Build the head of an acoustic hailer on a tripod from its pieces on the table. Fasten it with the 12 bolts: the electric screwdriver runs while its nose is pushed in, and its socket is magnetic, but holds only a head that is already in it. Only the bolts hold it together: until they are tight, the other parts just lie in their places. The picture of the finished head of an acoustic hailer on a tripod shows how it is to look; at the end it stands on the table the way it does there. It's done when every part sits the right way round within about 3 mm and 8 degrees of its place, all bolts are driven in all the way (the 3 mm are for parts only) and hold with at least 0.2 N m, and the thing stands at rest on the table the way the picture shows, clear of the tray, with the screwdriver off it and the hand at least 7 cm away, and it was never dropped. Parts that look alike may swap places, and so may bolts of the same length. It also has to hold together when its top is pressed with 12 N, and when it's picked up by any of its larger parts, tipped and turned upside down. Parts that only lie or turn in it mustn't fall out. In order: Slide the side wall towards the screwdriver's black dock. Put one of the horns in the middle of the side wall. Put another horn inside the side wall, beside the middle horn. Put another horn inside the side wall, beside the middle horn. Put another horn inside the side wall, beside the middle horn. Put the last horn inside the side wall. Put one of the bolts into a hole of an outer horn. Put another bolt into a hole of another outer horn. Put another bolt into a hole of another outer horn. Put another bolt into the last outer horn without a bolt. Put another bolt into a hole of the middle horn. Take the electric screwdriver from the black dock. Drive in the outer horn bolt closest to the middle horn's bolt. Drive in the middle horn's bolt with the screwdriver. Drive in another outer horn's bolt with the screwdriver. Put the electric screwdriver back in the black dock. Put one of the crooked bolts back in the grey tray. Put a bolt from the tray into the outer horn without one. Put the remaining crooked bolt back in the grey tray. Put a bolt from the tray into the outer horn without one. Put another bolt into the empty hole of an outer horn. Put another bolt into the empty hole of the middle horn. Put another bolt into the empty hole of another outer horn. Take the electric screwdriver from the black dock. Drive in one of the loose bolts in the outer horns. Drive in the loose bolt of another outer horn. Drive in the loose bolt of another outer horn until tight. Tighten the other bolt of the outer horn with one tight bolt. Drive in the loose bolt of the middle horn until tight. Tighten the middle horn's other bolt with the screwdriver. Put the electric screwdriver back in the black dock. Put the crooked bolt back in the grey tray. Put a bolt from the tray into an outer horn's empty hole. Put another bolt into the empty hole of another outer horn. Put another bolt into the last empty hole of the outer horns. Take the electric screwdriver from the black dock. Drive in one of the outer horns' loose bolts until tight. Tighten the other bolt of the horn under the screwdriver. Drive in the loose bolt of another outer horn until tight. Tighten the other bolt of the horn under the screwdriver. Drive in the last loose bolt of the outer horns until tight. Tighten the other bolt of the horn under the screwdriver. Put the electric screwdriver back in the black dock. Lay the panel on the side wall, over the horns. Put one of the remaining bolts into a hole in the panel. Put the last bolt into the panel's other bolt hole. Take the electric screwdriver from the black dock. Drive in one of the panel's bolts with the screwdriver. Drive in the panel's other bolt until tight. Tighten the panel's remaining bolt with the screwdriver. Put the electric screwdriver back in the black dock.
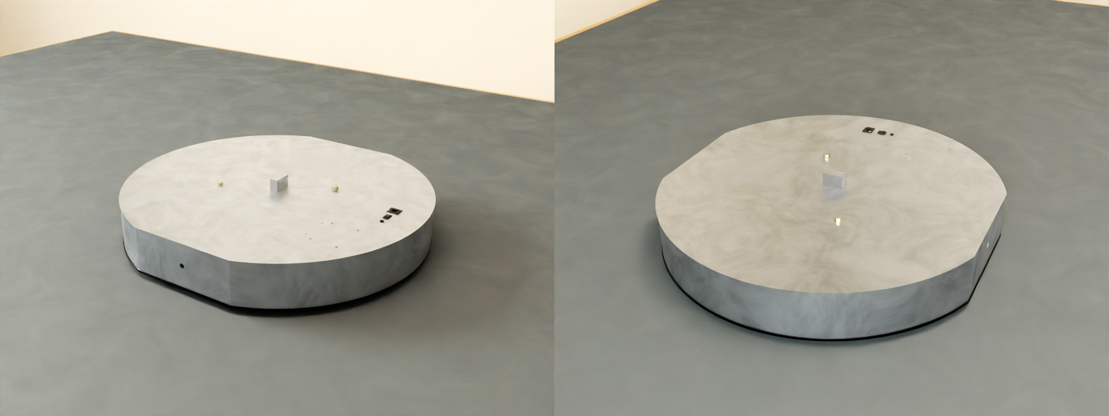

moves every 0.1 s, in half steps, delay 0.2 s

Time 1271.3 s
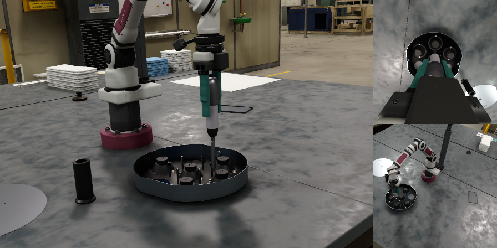C516 R509564498500600497437498422035

R498514500
hold
hold
hold
hold
